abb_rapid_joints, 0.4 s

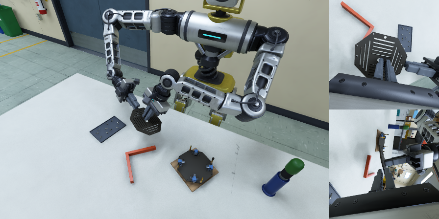R joints 81 80 -125 111 18 32 109, 385 -207 142, 41 87 -27, -20 38 90, 9. L joints 61 4 -75 93 -128 79 60, 412 -136 135, 21 -38 -90, -41 -87 27, 7. Torso joints 414. Base. Camera 842 157 658, -66 -32 -68, -47 88 4
T_ROB_R: MoveAbsJ [81.3,79.6,-124.6,110.9,18.3,32.2,109.0], vmax, fine, tool0;
T_ROB_R: g_MoveTo 8.8;
T_ROB_L: MoveAbsJ [61.4,3.5,-75.2,93.1,-127.7,78.9,59.8], vmax, fine, tool0;
T_ROB_L: g_MoveTo 7.0;
Set_torso [414.3];
Set_base [0.0,0.0,0.0];

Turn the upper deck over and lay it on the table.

T_ROB_R: MoveAbsJ [88.2,86.6,-125.8,111.4,-3.8,32.7,118.2], vmax, fine, tool0;
T_ROB_R: g_MoveTo 9.4;
T_ROB_L: MoveAbsJ [61.1,3.1,-75.7,93.1,-128.1,79.3,60.5], vmax, fine, tool0;
T_ROB_L: g_MoveTo 0.0;
Set_base [-0.3,0.0,0.0];
